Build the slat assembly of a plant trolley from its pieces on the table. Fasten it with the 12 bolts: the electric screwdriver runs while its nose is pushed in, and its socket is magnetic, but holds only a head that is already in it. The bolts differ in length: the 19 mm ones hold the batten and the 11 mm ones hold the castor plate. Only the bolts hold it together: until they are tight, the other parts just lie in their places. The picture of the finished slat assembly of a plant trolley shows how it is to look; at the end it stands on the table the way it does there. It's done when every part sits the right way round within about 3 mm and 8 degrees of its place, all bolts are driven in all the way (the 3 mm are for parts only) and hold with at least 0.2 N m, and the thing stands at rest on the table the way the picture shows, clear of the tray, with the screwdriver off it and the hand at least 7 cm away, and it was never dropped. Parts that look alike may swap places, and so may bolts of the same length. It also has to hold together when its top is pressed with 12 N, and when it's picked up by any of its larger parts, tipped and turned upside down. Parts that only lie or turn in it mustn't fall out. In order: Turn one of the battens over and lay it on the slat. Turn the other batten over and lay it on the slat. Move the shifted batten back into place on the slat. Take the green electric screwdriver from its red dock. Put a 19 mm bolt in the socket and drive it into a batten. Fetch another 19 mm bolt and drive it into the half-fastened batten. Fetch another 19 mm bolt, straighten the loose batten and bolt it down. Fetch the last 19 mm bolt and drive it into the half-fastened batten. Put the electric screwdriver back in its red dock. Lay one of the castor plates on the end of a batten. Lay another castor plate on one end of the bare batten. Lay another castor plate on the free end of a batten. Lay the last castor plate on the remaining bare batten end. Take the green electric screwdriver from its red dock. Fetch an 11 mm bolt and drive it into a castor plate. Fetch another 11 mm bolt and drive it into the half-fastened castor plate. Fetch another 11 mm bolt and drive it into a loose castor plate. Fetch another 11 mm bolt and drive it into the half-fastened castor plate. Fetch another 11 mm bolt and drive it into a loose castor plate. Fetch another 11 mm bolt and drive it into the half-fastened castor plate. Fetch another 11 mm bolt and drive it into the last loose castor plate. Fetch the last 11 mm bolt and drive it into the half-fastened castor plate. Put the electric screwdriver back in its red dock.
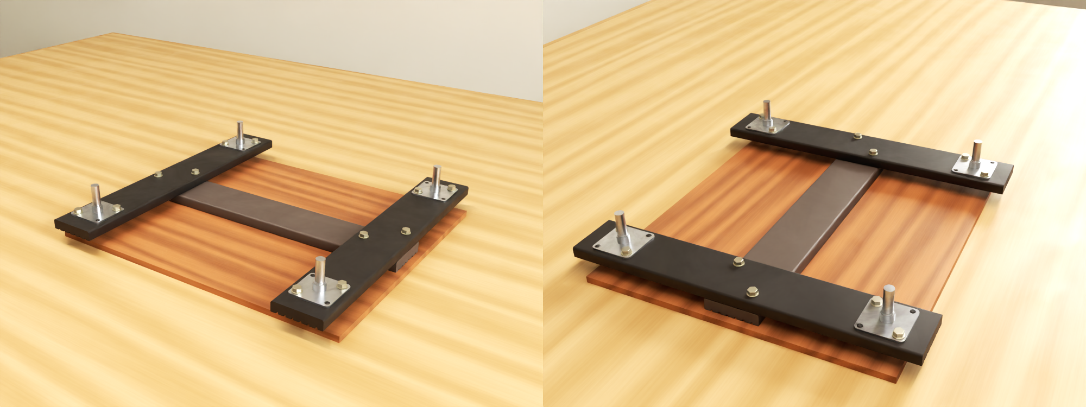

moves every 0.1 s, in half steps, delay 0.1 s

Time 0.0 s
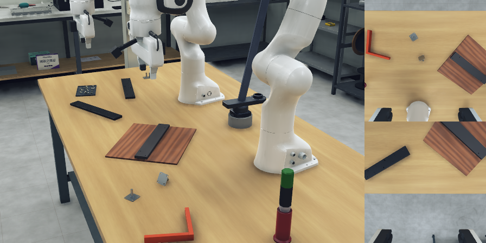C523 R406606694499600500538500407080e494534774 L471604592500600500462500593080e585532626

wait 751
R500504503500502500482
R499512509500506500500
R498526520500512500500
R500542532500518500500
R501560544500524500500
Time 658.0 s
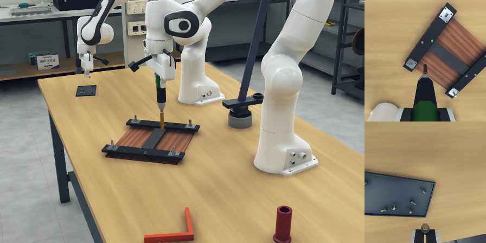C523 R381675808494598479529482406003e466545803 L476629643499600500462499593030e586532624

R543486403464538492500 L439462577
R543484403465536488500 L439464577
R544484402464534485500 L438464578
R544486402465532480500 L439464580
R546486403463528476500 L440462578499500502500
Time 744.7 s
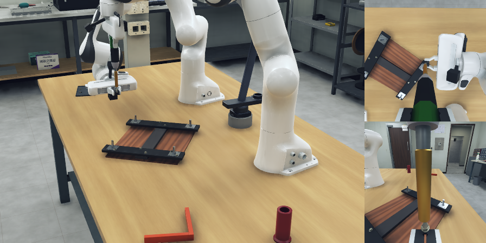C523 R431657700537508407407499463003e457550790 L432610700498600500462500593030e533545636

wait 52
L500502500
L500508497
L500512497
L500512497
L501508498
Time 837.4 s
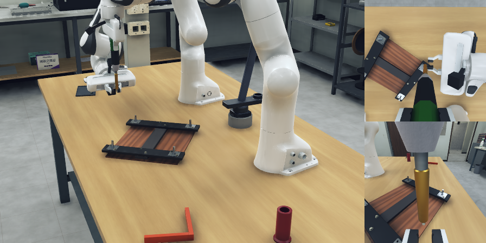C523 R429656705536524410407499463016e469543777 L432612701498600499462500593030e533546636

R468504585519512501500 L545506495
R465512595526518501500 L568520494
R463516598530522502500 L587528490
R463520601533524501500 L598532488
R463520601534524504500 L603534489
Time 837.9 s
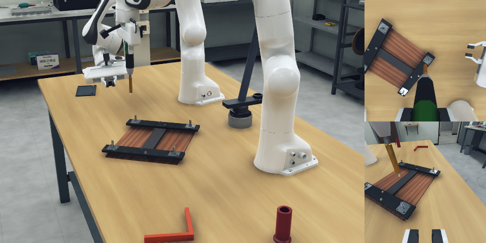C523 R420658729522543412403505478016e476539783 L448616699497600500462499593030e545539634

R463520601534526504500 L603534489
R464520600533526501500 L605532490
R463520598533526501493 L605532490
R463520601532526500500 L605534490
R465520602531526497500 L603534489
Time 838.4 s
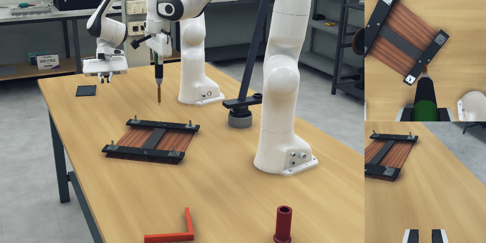C523 R411664756502567426400506503010e482536787 L477626696497600500462499593030e567533632

R464520604532524496500 L605532490
R463520601531524495500 L595534491
R462520600531524495500 L572540494
R463520601530522492500 L547542496
R463520601530522492500 L523532499
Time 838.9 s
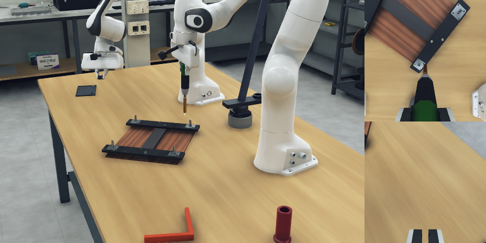C523 R401669784491585448404507528008e480537790 L500637694497600499462499593030e586533629

R462520603530522489500 L507520500
R463520601530522489500 L500510500
R463520601530522489500
R463520601531520487500
R465518602531520487500
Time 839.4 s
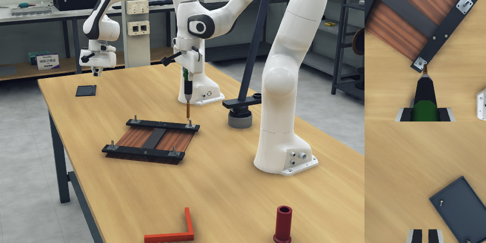C523 R392674812493596473413508549008e471541793 L502641694498600499462500593030e585533630

R468518602531522490500
R468522595529522493500
R472532578523518494500
R481542555518512495500
R492556526
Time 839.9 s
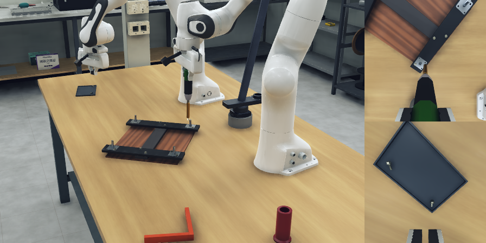C523 R384680837499600497424501565008e458549793 L502641694498600499462500593030e585533630

R498558506504500501500
R501548498
R498530496
hold
R500502500
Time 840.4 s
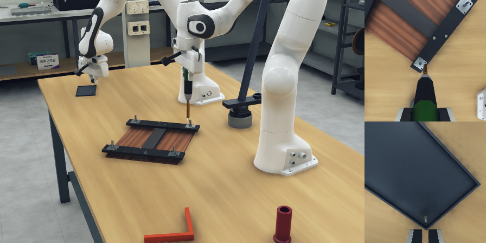C523 R383691838500600500425500566008e450557794 L502641694498600499462500593030e585533630

hold
hold
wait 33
L501506498
L501518498502500501500
L501524498
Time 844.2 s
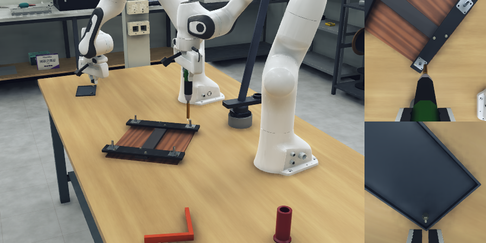C523 R383691838500600500425499566008e450558794 L502642694498600499462500593030e585532630

L501514498
hold
hold
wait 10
L500500500
L500506500
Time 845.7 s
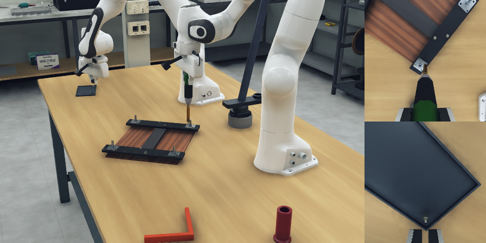C523 R383691838500600500425499566008e450558794 L502645693497600500462499593030e583532631

L500510500
L500510500
L500510500
L500510500
L500512500
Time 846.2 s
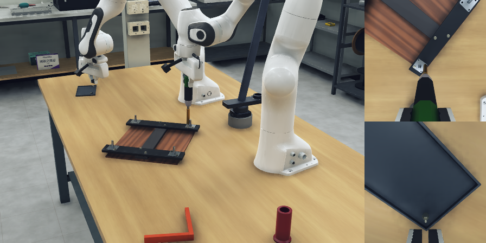C523 R383691838500600500425499566008e450558794 L502648694497600500462499593030e581532631

L500514500
hold
L501508498
hold
hold
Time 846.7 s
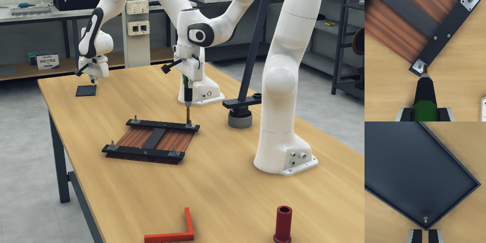C523 R383691838500600500425499566008e450558794 L502648694497600500462499593030e579532632

hold
hold
hold
hold
L501508498
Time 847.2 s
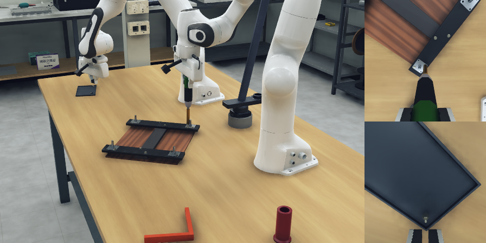C523 R383691838500600500425499566008e450558794 L502648694497600500462499593030e580532632

L501510498
hold
hold
hold
hold
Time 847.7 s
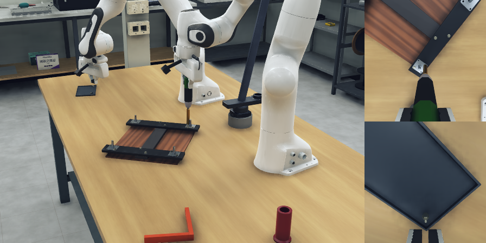C523 R383691838500600500425499566008e450558794 L502649694497600500462499593030e579532632

L501510498
hold
hold
hold
hold
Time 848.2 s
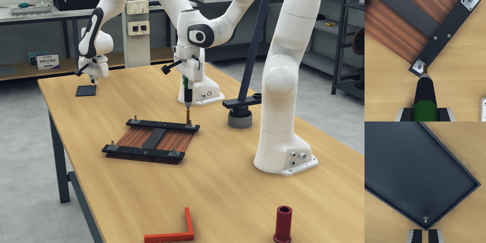C523 R383691838500600500425499566008e450558794 L502649694497600500462499593030e579532632

hold
L503510500
hold
hold
hold
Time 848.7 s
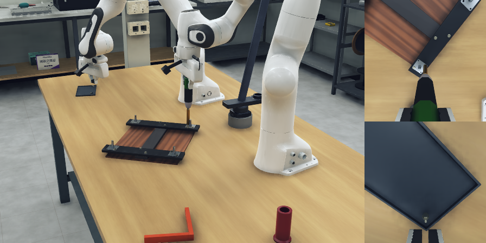C523 R383691838500600500425499566008e450558794 L502649694497600500462499593030e579532632

hold
hold
L501510498
hold
hold
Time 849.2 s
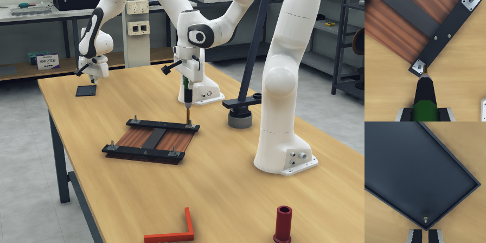C523 R383691838500600500425499566008e450558794 L502649694497600500462499593030e579532632

hold
hold
hold
hold
hold
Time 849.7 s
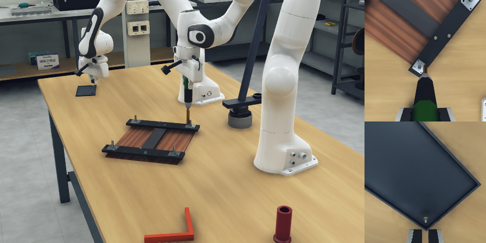C523 R383691838500600500425499566008e450558794 L502649694497600500462499593030e579532632

hold
hold
hold
hold
hold
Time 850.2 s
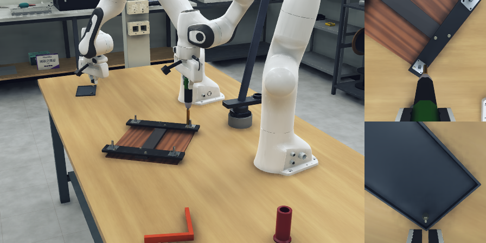C523 R383691838500600500425499566008e450558794 L502649694497600500462499593030e579532632

hold
hold
hold
hold
hold
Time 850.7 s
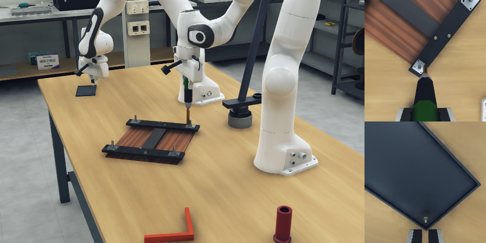C523 R383691838500600500425499566008e450558794 L502649694497600500462499593030e579532632

hold
hold
hold
hold
hold
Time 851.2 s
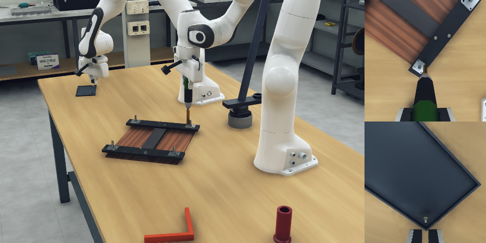C523 R383691838500600500425499566008e450558794 L502649694497600500462499593030e579532632

hold
hold
hold
hold
hold
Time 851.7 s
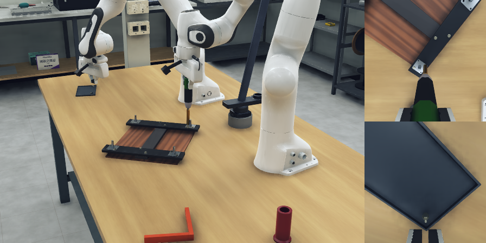C523 R383691838500600500425499566008e450558794 L502649694497600500462499593030e579532632

hold
hold
hold
hold
hold
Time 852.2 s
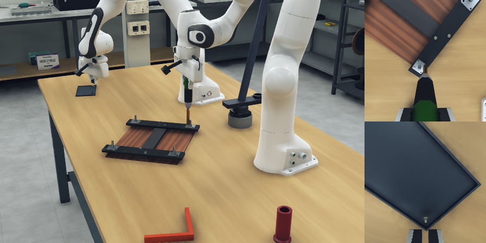C523 R383691838500600500425499566008e450558794 L502649694497600500462499593030e579532632

hold
hold
hold
hold
hold
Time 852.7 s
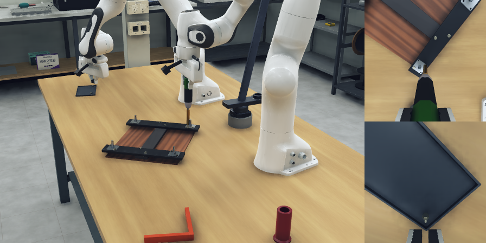C523 R383691838500600500425499566008e450558794 L502649694497600500462499593030e579532632

hold
hold
hold
hold
hold
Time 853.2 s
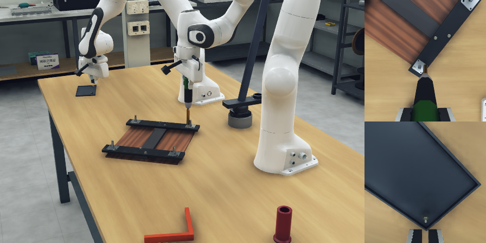C523 R383691838500600500425499566008e450558794 L502649694497600500462499593030e579532632

hold
hold
hold
hold
hold
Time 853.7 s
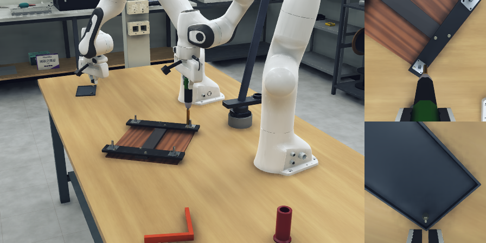C523 R383691838500600500425499566008e450558794 L502649694497600500462499593030e579532632

hold
hold
hold
hold
hold
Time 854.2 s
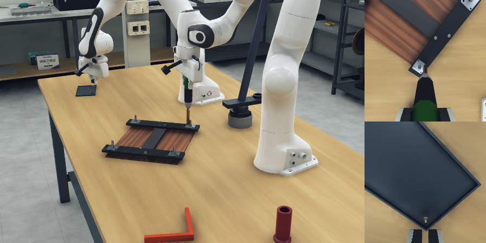C523 R383691838500600500425499566008e450558794 L502649694497600500462499593030e579532632

hold
hold
hold
hold
hold
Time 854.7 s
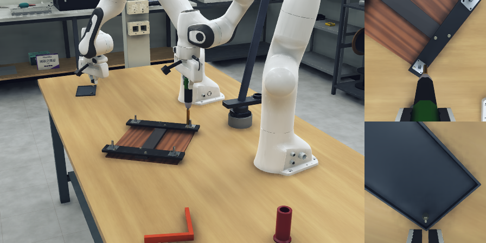C523 R383691838500600500425499566008e450558794 L502649694497600500462499593030e579532632

hold
hold
hold
hold
hold
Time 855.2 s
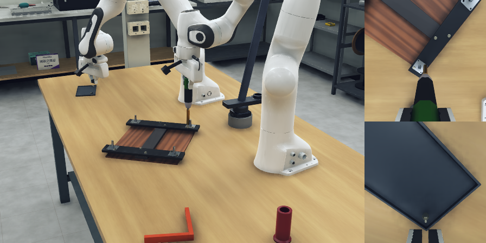C523 R383691838500600500425499566008e450558794 L502649694497600500462499593030e579532632

hold
hold
hold
hold
hold
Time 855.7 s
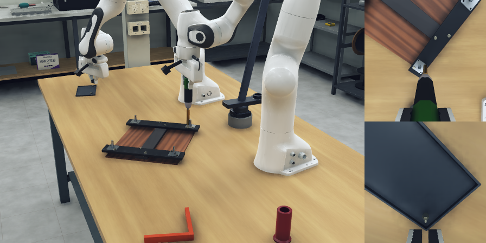C523 R383691838500600500425499566008e450558794 L502649694497600500462499593030e579532632

hold
hold
hold
hold
hold
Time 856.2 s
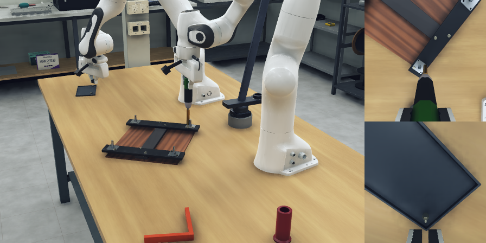C523 R383691838500600500425499566008e450558794 L502649694497600500462499593030e579532632

hold
hold
hold
hold
hold
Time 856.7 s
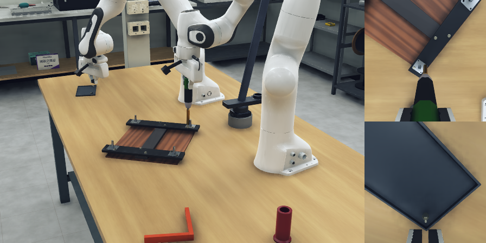C523 R383691838500600500425499566008e450558794 L502649694497600500462499593030e579532632

hold
hold
hold
hold
hold
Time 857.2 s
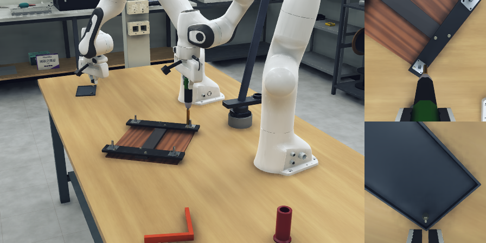C523 R383691838500600500425499566008e450558794 L502649694497600500462499593030e579532632

hold
hold
hold
hold
hold
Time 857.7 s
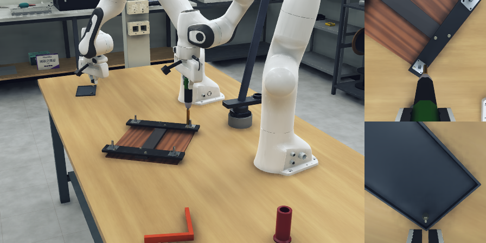C523 R383691838500600500425499566008e450558794 L502649694497600500462499593030e579532632

hold
R500504500
R500512500500498500500
R500516500
R499510502
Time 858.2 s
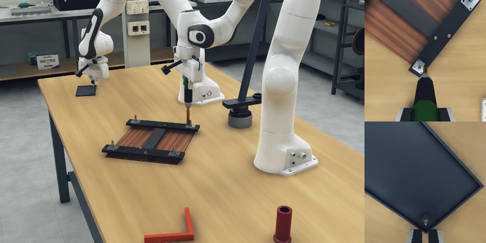C523 R383693838500600500424500565008e449558794 L502649694497600500462499593030e579532632

hold
hold
hold
hold
hold
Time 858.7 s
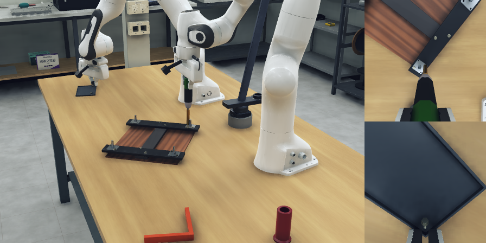C523 R383694839500600500424499565008e448559795 L502649694497600500462499593030e579532632

hold
hold
hold
R500502500
hold
